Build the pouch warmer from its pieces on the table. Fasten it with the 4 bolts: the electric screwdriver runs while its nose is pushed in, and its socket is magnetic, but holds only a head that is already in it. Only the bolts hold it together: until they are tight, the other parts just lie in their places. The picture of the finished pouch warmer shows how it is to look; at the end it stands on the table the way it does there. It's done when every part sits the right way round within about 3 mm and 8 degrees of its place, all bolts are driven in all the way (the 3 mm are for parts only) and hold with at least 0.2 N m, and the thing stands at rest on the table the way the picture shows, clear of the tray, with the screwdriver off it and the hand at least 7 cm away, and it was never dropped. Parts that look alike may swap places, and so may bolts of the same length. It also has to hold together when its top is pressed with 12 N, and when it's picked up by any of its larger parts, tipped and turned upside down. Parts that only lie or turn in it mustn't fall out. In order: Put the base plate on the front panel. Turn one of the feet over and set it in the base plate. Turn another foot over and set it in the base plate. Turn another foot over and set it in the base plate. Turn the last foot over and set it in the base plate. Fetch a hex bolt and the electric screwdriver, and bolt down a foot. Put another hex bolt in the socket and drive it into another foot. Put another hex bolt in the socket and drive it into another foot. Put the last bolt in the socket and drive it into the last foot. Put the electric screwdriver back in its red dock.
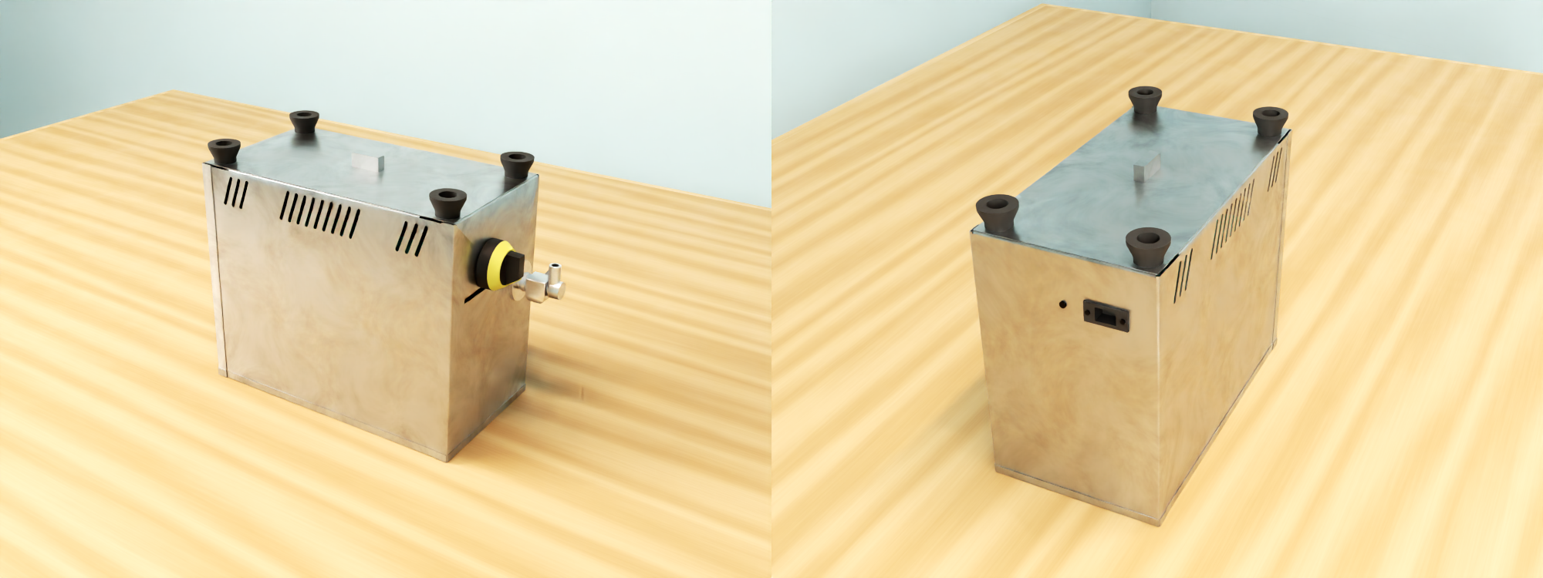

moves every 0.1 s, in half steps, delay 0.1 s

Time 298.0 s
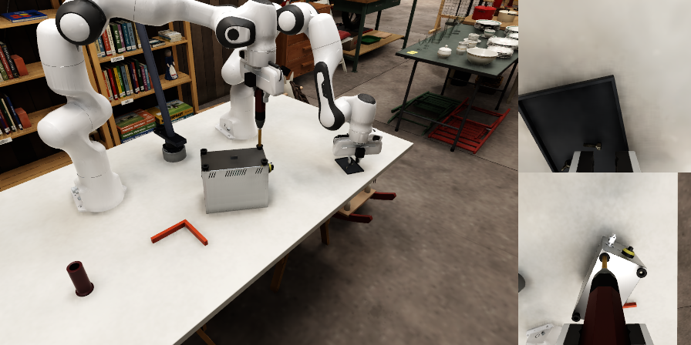C536 R500620517499600500556500417034e381554499 L599710559500600500600500507017e533576606

L496494501503558501500
L497494499503564501497
R500510500 L496494498502566499500
L494494499502566499500
L494494499502568499500
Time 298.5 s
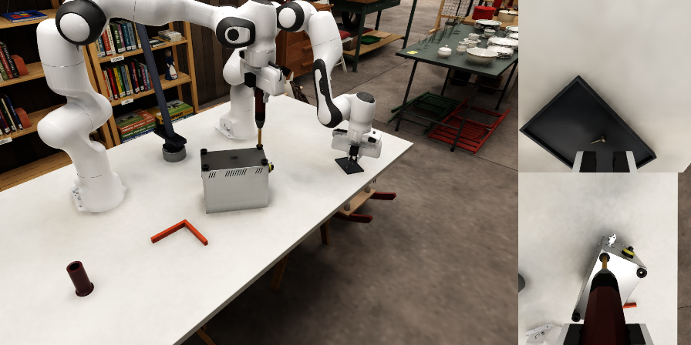C536 R500621517499600500556500417034e381554499 L598708559501600502589500455012e534575609

L496494498502568499500
L494496499502566499500
L494496499500564500500
R500510500 L494496499500560500504
L496496501500550500500
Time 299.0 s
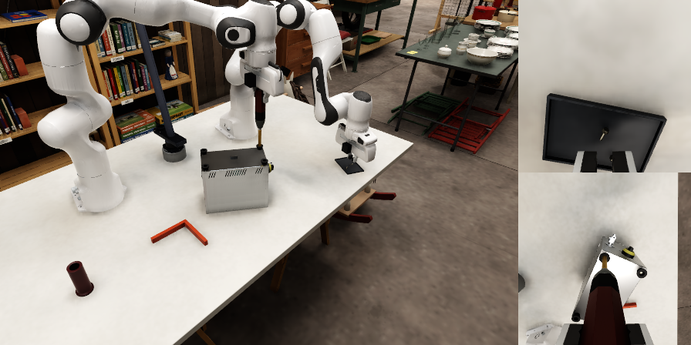C536 R500621517499600500556500417034e382554499 L596707559504600502546500411012e534575614

L497498499499538498500
L500498500499524498497
L500500500500512500500
hold
hold
